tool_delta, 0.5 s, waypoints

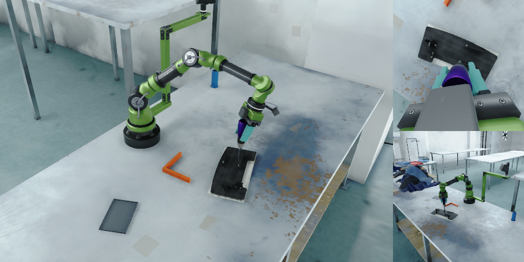R 201 819 1178, -30 95 -8, -28 -1 96, 42. Camera 1005, 2 56 83, 100 -3 0

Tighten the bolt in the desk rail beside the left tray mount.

R499500501500500499490
